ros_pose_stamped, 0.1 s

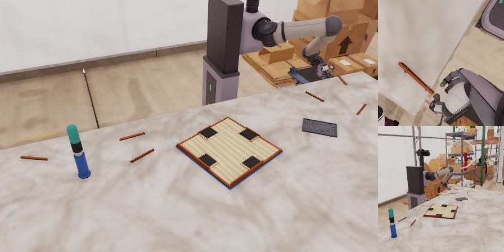R 478 -240 11, 90 -41 -14, -13 4 -99, 10, tips 14 23 91, 14 56 91, 5 36 62, -8 34 55. Base. Camera -863 -1484 914, 28 74 -61, 93 -36 0
pose: {position: {x: 0.4782, y: -0.2400, z: 0.0114}, orientation: {x: -0.415, y: 0.629, z: -0.556, w: 0.349}}
gripper: {position: 0.0102}
thumb: {thumb_x: 0.0143, thumb_y: 0.0231, thumb_z: 0.0909}
index: {index_x: 0.0144, index_y: 0.0556, index_z: 0.0913}
middle: {middle_x: 0.0052, middle_y: 0.0363, middle_z: 0.0620}
ring: {ring_x: -0.0083, ring_y: 0.0336, ring_z: 0.0555}
base: {forward: 0.0000, left: 0.0000, turn_left: 0.000}

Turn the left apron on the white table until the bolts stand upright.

pose: {position: {x: 0.4777, y: -0.2406, z: 0.0308}, orientation: {x: -0.470, y: 0.706, z: -0.446, w: 0.285}}
gripper: {position: 0.0100}
thumb: {thumb_x: 0.0143, thumb_y: 0.0230, thumb_z: 0.0909}
index: {index_x: 0.0143, index_y: 0.0554, index_z: 0.0912}
middle: {middle_x: 0.0052, middle_y: 0.0363, middle_z: 0.0622}
ring: {ring_x: -0.0083, ring_y: 0.0336, ring_z: 0.0556}
base: {forward: -0.0002, left: 0.0000, turn_left: 0.000}
